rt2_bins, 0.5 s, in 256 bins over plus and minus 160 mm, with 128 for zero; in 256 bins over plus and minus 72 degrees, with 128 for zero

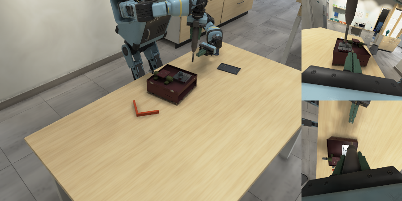R 492 -106 1098, 1 0 -100, 87 49 0, 36. L 460 2 925, -2 -100 -9, -100 2 0, 2. Base. Camera 1332 -1324 1768, -55 55 -62, 71 70 0

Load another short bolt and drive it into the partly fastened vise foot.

0 108 190 152 128 128 128 255 128 128 128 128 128 128 255 128 128 128
